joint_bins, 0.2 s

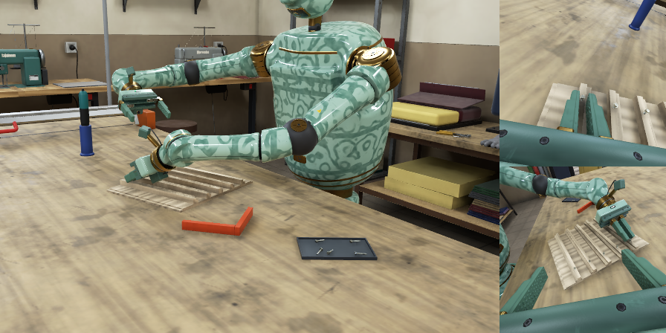R joints 75 66 -64 83 -61 90 -112, 534 -278 166, 0 92 -40, 100 0 0, 110. L joints 73 5 -64 52 -97 46 -64, 677 -93 38, 29 -81 -51, -94 -34 0, 12. Torso joints 212. Base. Camera 1206 1175 439, -57 -78 -26, -81 58 2

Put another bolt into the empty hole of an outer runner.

128 128 128 128 128 128 128 255 128 130 128 131 128 128 129 27 128 128 128 128
